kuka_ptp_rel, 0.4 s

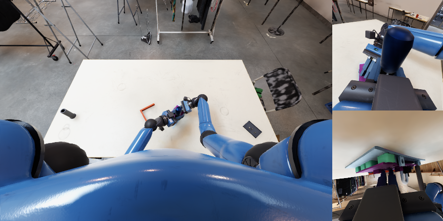R joints 5 16 64 55 -99 72, 481 -72 33, -17 83 -53, -98 -21 -1, 9. L joints -30 -16 112 48 -39 -51, 407 -95 143, 48 -81 -34, -86 -51 0, 35. Torso joints 676. Base. Head 0 63. Camera 91 0 822, 45 0 -89, 0 -100 0

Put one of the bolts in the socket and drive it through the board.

R: GRIP(9.5)
L: PTP_REL {A1 0.03, A2 0.00, A3 -0.17, A4 0.18, A5 0.09, A6 -0.23}
L: GRIP(0.6)
